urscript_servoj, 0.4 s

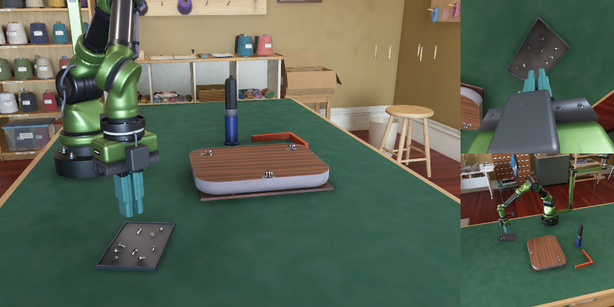R joints 44 37 -37 99 9 63 -52, 135 -419 71, 0 0 -100, -84 -55 0, 9. Camera 200 -1078 375, 15 94 -32, 99 -16 -1
servoj([0.7752, 0.6373, -0.6489, 1.7227, 0.1614, 1.0977, -0.9144])
rq_move(231)

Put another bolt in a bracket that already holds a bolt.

servoj([0.6432, 0.6757, -0.8214, 1.7730, 0.2864, 1.1222, -0.4506])
rq_move(230)
